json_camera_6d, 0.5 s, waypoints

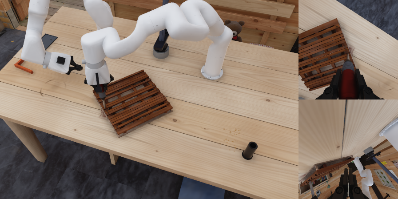R -390 -174 1452, 85 22 47, 14 -97 19, 2. L -224 -56 1225, 0 64 77, -99 13 -11, 32. Camera 1122, -1 -62 -78
{"right": {"position": [-0.390, -0.174, 1.452], "rotation": [-0.500, 0.093, 0.861, 0.142, -0.972, 0.187], "gripper": 0.002}, "left": {"position": [-0.224, -0.056, 1.225], "rotation": [0.171, 0.755, -0.633, -0.985, 0.134, -0.106], "gripper": 0.032}}

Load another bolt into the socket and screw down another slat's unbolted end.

{"right": {"position": [-0.297, -0.152, 1.446], "rotation": [-0.378, 0.592, 0.712, -0.147, -0.798, 0.585], "gripper": 0.000}, "left": {"position": [-0.223, -0.051, 1.230], "rotation": [0.171, 0.752, -0.636, -0.985, 0.133, -0.109], "gripper": 0.000}}
